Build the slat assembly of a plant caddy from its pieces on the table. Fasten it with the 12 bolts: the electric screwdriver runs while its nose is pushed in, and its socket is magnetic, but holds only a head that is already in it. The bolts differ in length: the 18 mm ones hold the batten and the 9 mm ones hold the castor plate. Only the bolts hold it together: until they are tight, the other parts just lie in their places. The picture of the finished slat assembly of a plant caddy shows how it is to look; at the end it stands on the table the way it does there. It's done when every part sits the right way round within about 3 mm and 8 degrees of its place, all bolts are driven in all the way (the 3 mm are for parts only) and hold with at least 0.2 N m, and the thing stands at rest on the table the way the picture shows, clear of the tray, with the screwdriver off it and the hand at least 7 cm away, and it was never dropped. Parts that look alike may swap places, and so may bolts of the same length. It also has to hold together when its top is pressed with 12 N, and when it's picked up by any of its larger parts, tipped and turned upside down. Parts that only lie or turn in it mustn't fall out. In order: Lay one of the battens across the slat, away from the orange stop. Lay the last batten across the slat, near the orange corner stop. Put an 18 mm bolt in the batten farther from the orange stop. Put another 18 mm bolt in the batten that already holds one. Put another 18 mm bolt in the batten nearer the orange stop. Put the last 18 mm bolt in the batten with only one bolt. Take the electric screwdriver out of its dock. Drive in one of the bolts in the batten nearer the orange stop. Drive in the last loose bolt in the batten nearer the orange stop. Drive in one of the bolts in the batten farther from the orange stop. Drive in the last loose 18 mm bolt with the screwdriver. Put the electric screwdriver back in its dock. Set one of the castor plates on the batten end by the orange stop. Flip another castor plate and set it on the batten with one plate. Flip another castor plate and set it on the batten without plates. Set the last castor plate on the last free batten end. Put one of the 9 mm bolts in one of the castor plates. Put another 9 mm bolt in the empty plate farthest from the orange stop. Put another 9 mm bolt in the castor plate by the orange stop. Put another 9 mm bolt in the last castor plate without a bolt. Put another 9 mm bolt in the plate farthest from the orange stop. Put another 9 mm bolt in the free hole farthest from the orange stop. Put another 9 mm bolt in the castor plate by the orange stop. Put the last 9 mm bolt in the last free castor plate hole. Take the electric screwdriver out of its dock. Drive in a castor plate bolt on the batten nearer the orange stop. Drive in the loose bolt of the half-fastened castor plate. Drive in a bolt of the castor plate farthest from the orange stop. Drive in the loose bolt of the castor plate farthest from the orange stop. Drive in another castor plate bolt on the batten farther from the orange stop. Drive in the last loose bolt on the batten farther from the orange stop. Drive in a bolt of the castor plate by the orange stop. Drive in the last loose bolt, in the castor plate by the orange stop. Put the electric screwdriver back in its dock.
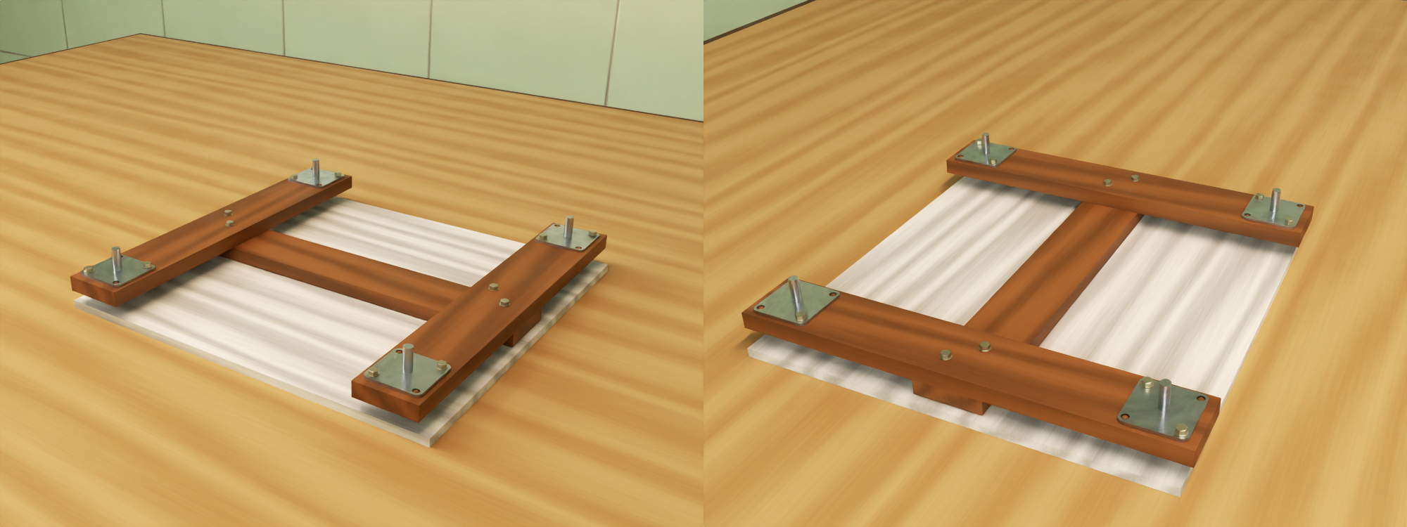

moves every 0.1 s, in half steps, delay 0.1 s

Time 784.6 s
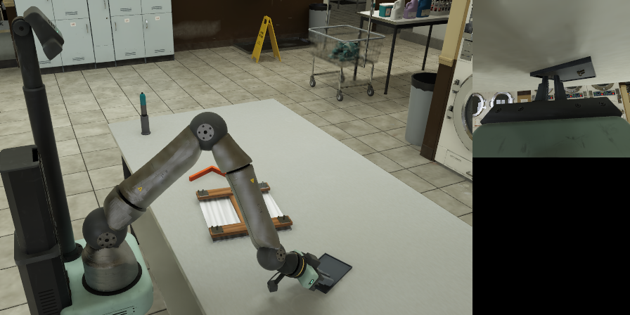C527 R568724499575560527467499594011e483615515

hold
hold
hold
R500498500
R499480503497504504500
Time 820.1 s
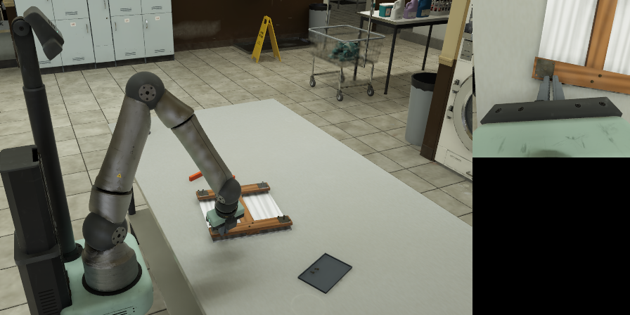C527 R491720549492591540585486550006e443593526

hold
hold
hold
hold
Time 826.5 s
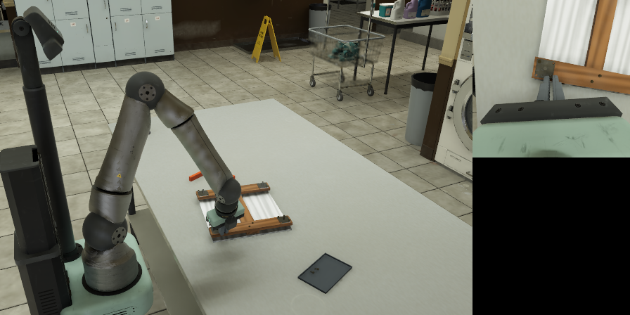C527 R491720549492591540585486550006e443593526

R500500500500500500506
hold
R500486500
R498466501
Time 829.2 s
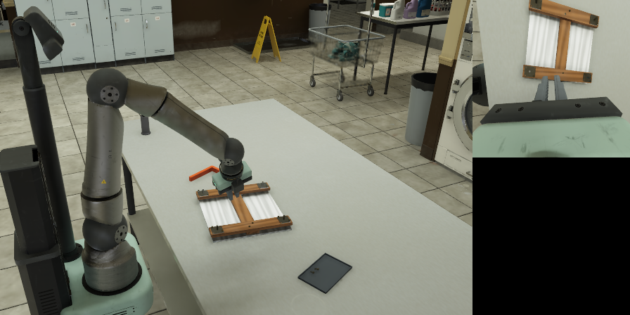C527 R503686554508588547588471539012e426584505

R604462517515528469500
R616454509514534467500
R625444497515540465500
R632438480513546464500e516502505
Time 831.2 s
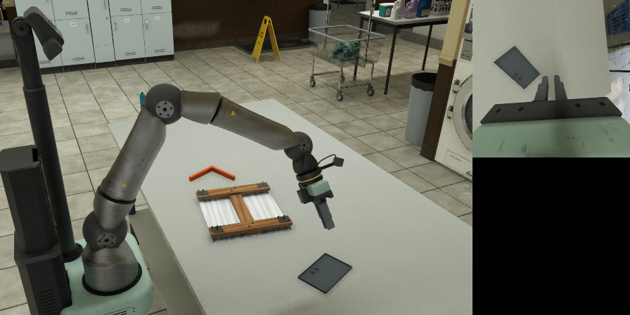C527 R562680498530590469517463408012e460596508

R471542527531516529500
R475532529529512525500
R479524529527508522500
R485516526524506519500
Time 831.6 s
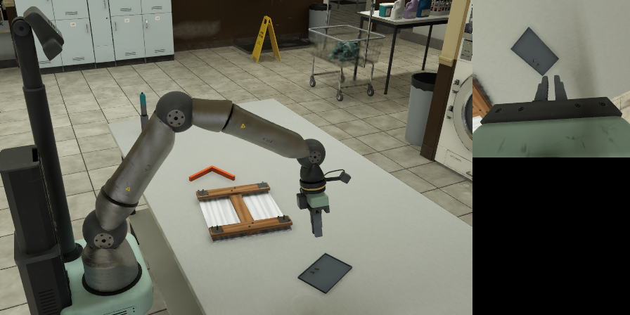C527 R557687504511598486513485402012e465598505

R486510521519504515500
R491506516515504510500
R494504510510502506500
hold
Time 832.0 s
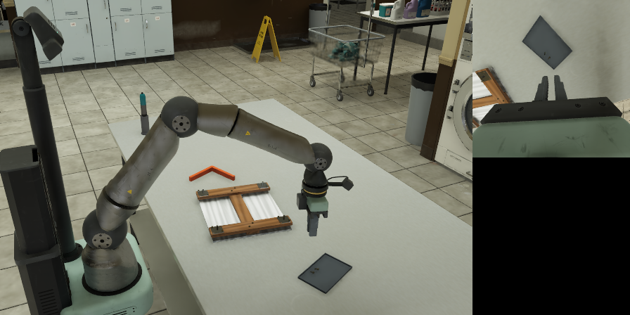C527 R554690508500600500511500401012e469601502

R500500500501500502500
hold
R500500500
hold
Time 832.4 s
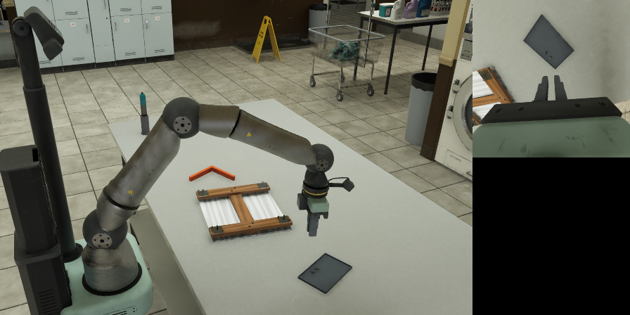C527 R554690508500600501511501401012e469601502

hold
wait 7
R500504500500506504500
R501512502499516516500
R504522503499526528500
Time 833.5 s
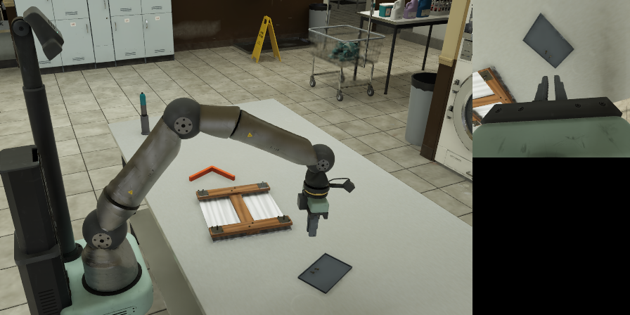C527 R554690508497600501507501400012e470601502

R504532503500536538500
R505536504506542545500
R506538503509546547500
R505536502514546547500
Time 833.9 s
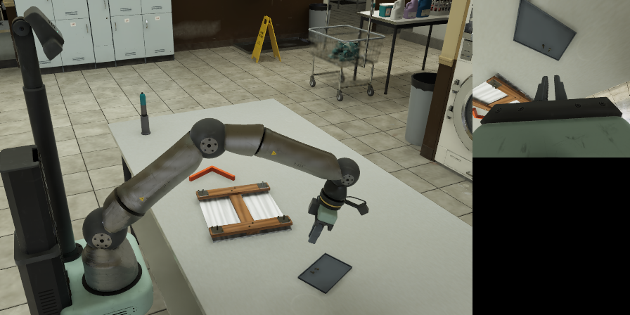C527 R556698509464593511473501404012e489620502

R505536502517544545500
R507538501520542542500
R507538501521540536500
R504540500520534530509
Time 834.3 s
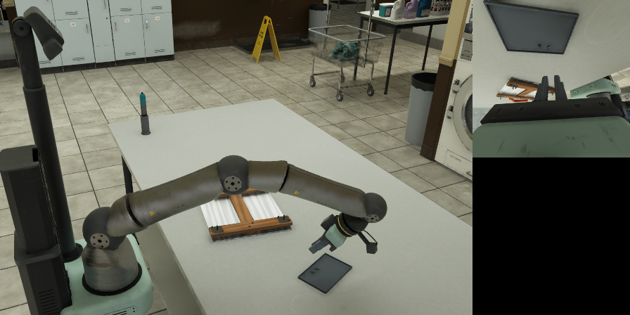C527 R557705510446577534447500415012e500636495

R502544499517526523500
R501548502513520516514
R501546502509514509500
R502540499506508506506
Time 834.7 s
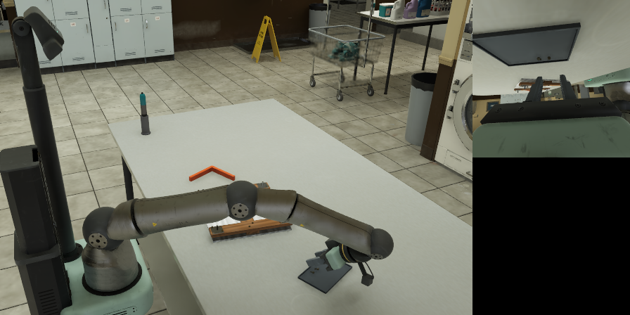C527 R557716510443562554431500427035e505652487

R503530501504504503500
R503516501
hold
hold
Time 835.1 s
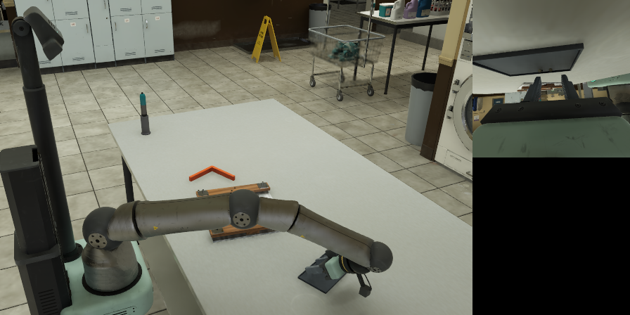C527 R558721510443560556430500429041e506656486

R500500500
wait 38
R500500500500500500472
hold
hold
hold
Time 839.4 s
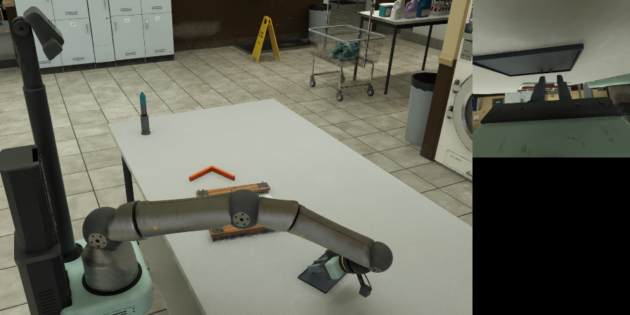C527 R558721510443560556430500429013e506656486

hold
R500504500
R500508500501502502500
R500510500
R500508500
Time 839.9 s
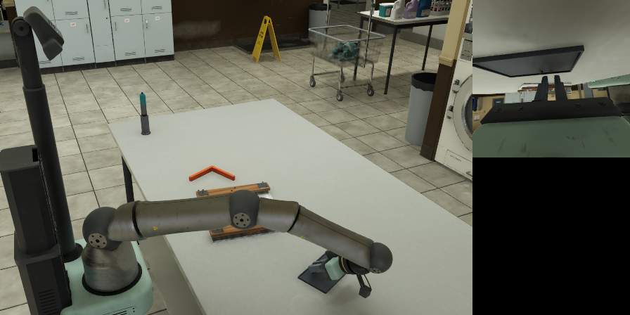C527 R558722510443560556429500429013e507657486

R500508500
R500506500
R500506500
R500506500
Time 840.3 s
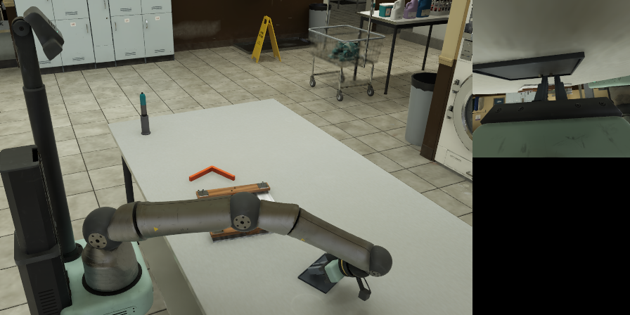C527 R558723510443560557429500429013e507657486

R500506500
hold
R500502500
R500504500
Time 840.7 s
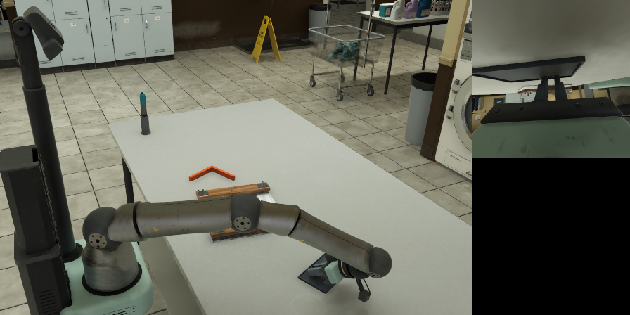C527 R558724510443560557429500429013e507658486

hold
R500500500
hold
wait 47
R500500500500500500487
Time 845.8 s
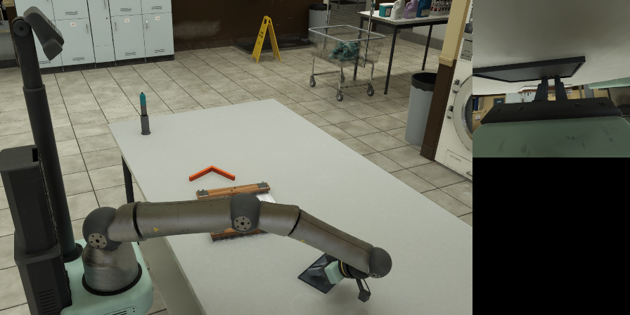C527 R558724510443560557429500429013e507658486

hold
hold
hold
R500498500
R498480501498496496500
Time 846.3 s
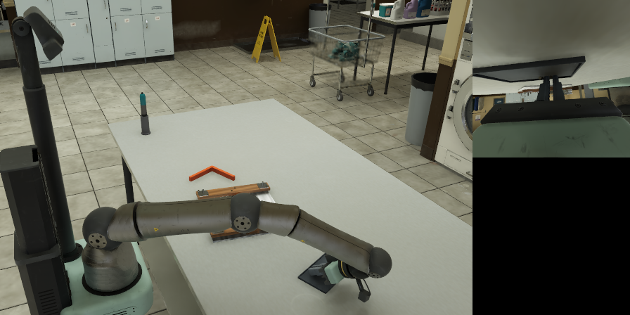C527 R558724510443560557429500429006e507658486

R496456505494488494500
R485434515490472485500
R476422527483456477500
R459436547481446469500
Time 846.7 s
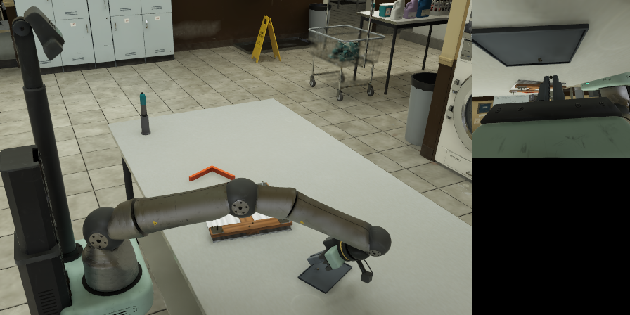C527 R555711513441570540445501416006e503644493

R443466564484442465500
R436486575487444466500
R435494578491444466500
R433498579496444466500
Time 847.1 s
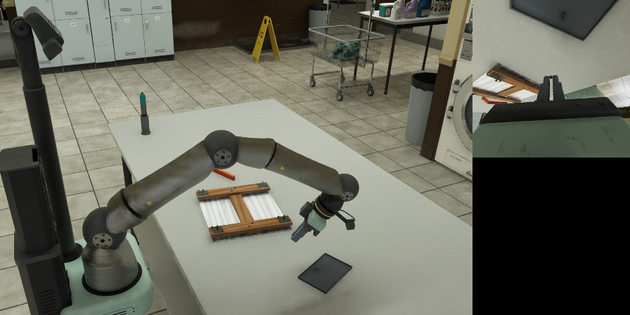C527 R543706527449585511481501402006e492624507

R430498578499446464500
R431498579504446464500
R432498581508446464500
R432498581512446467500
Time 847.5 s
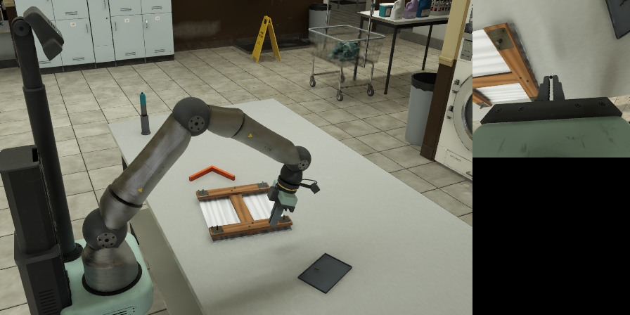C527 R528706544474596495524501403006e473606517

R432496577514446467500
R431498575518446470500
R429498576522446473500
R432500577525446475500
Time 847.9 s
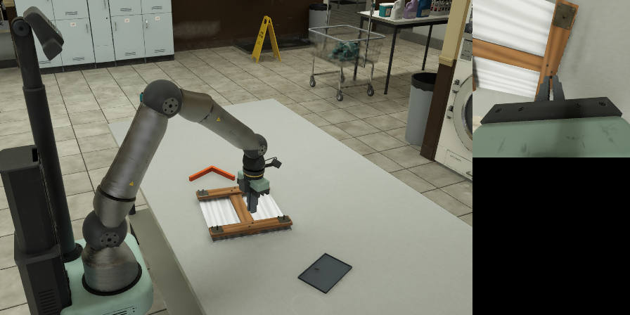C527 R510706564502600504567501425006e452593517

R435500573526446477500
R435502573530446480500
R436502575532446483500
R437502574535446488500
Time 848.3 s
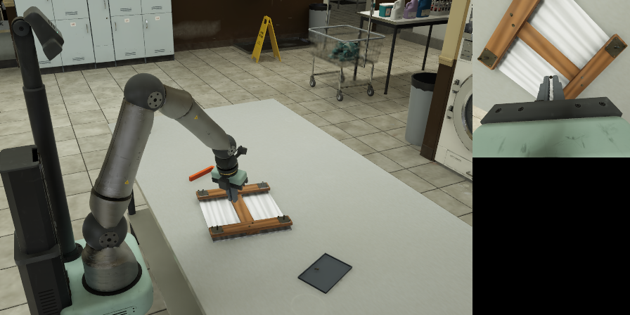C527 R495706581512595529592501460006e445590513

R436502577535444493500
R439502573534448496500
R443504568533452498500
R456508557530458500500
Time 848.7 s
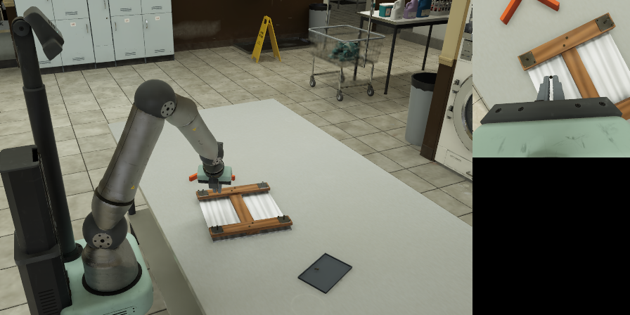C527 R481707597499584554600501500006e458594505

R467518545524466503500
R478530532520474503500
R486538521517480502500
R490534512513484502500
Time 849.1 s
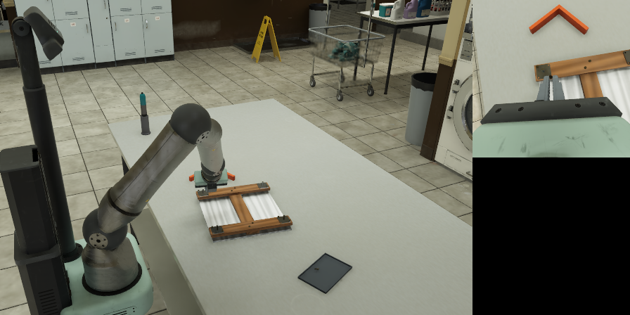C527 R475713604486575564598500522006e479608499

R495526507507490501500
R497516504503496501500
hold
hold
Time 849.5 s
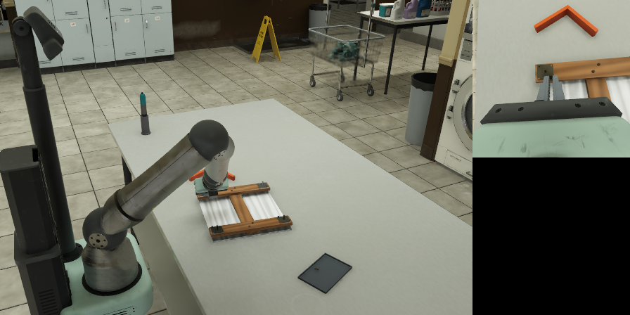C527 R475717605482573566596500526006e485614499

hold
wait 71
R500504504498498501500
R500508509495498503500
R501508506
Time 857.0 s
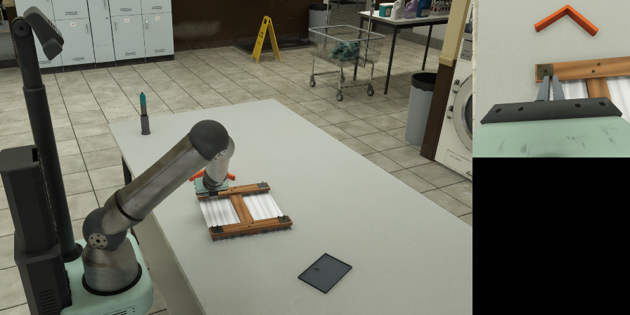C527 R475717605481573566596500527006e485614499

R498506501
R500504500
hold
R500502500
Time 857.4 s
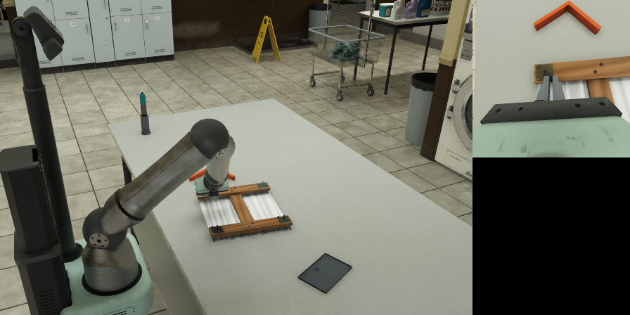C527 R475719606481574564596502527006e485615501

hold
R502502499
hold
R501502497
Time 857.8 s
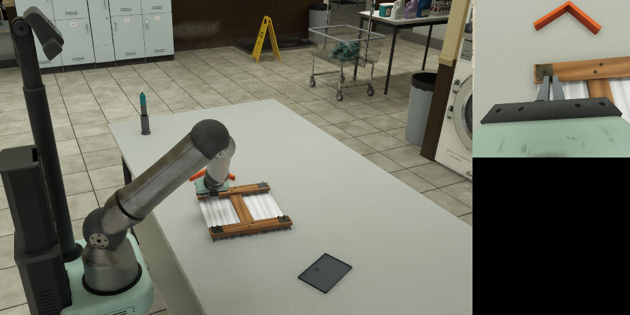C527 R475719606480574564596502527006e485615501

hold
hold
R502500499
R501502497
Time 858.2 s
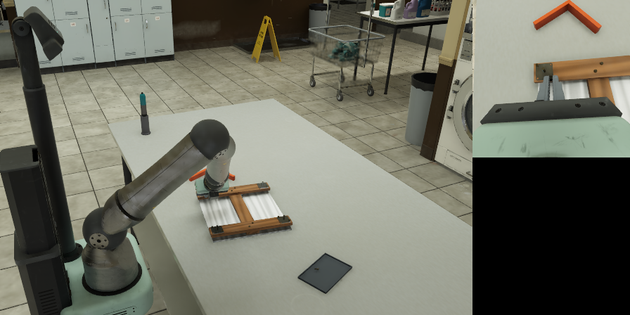C527 R475719606481574564596502527006e485615501

hold
hold
R501502497498500501500
R501502497490498498500
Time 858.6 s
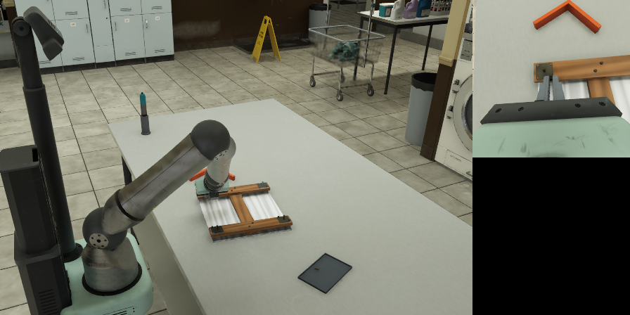C527 R475719606480574564596502527006e485615501

R499502498479500495500
R500502500473500492500
R500502500473500492500
R501502502476500493500
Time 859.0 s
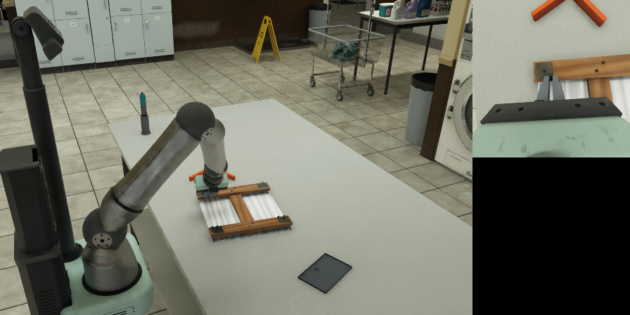C527 R475720606484585550596502527006e472605515

R499502503478500493500
R501502502484500495500
R501504502492500498500
hold
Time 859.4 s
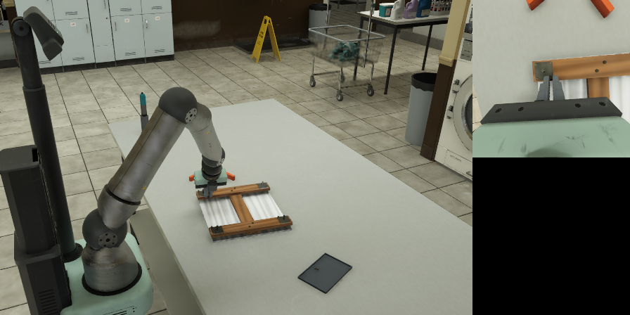C527 R475720606487591539596502527006e463601523

hold
hold
hold
hold
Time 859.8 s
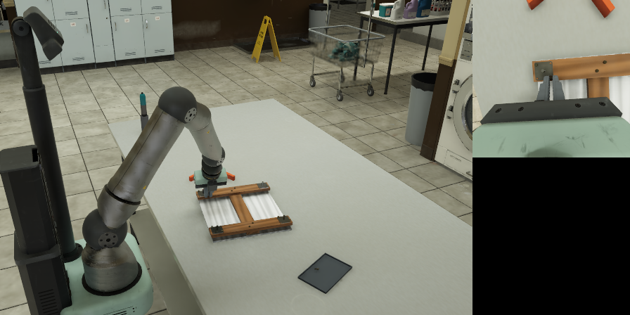C527 R475720606487591539596503527006e464601523

hold
Re535516477
hold
hold
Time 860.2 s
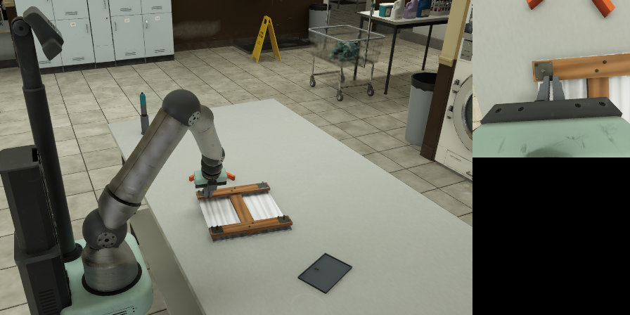C527 R475720606487591539596502527006e466602521

hold
hold
hold
hold
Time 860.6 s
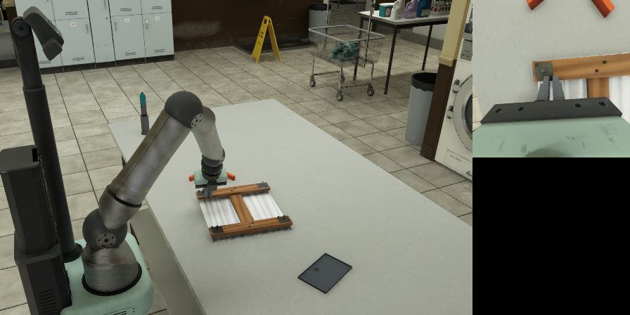C527 R475720606487591539596503527006e468603520

hold
hold
hold
hold
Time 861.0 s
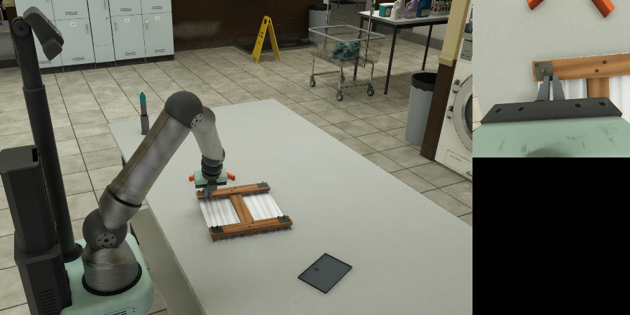C527 R475720606487591539596503527006e468603520

hold
hold
hold
hold
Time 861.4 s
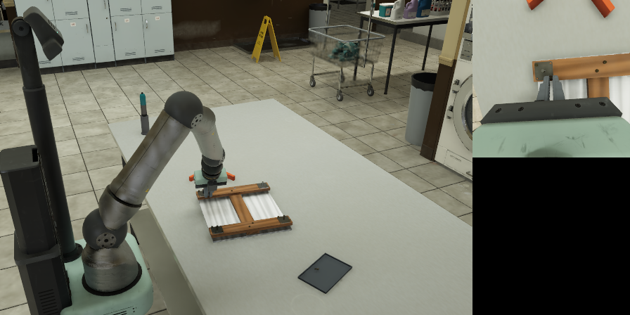C527 R475720606487591539596503527006e468603520

hold
hold
hold
hold
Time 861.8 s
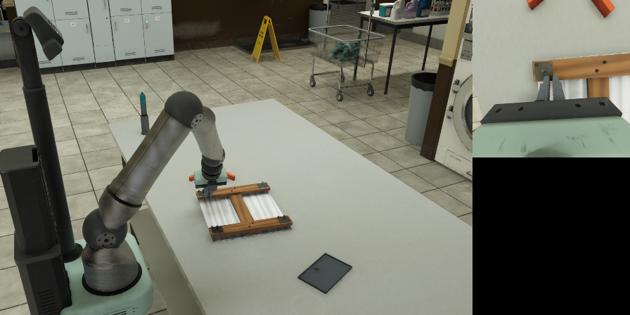C527 R475720606487591539596503527006e468603520

hold
hold
hold
hold
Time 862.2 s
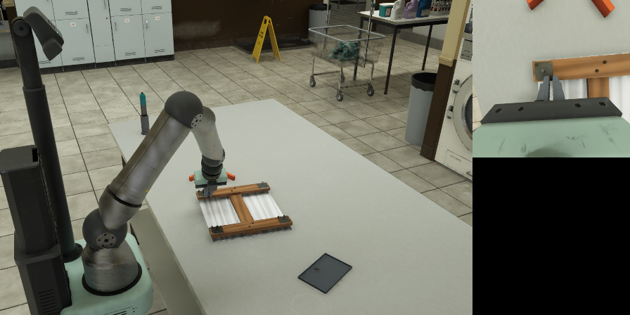C527 R475720606487591539596503527006e468603520

hold
hold
hold
hold
